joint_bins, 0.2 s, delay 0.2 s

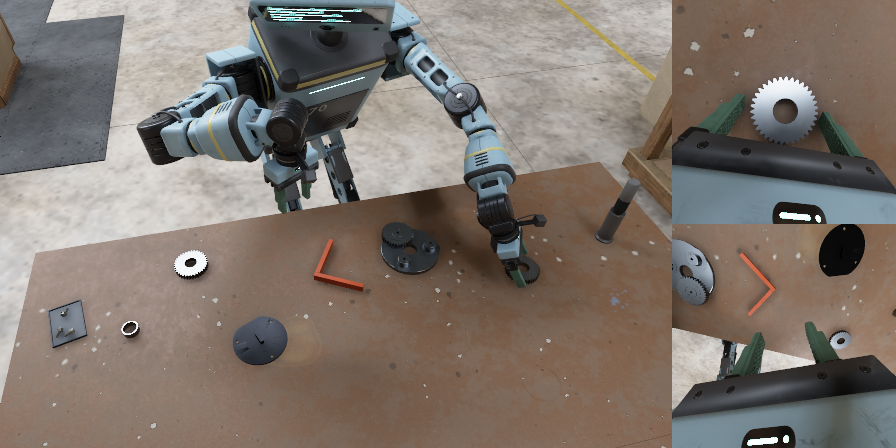R joints 137 50 -82 99 -77 108 -144, 503 -283 285, 0 0 -100, 26 -97 0, 57. L joints 119 6 -125 36 -94 62 -95, 753 237 18, 35 36 -86, 72 -69 0, 103. Torso joints 353. Base. Camera 1276 -578 1078, -61 31 -73, 47 88 -1

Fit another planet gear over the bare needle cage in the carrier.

128 128 128 128 128 128 128 133 128 128 128 128 128 128 128 175 128 128 128 128
